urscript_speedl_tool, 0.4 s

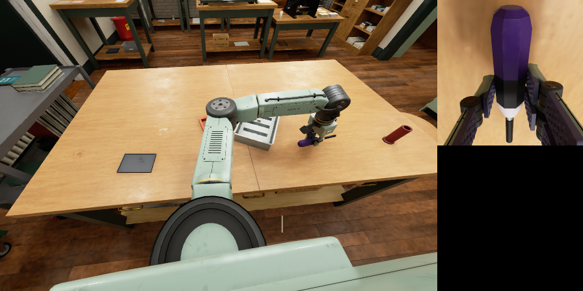R 437 527 417, 28 96 8, -27 -1 96, 30. Base. Head -8 54. Camera 1341, 0 81 59, 100 0 0

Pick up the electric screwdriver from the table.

speedl(in_tool([0.176, 0.041, -0.126, 0.02, 0.08, 0.07]), a=5)
rq_move(255)
set_base([0.000, 0.000, 0.000])
set_head([0.00, 0.00])
